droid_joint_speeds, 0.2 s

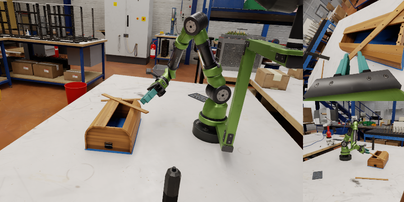R joints -20 24 -56 139 51 103 30, 323 33 147, 43 78 -45, 57 -62 -54, 26. Camera 163 890 493, 14 -92 -37, -98 -18 7

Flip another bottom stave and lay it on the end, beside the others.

[0.71, 0.40, 0.51, 0.19, -0.29, 0.92, 0.01, 0.72]
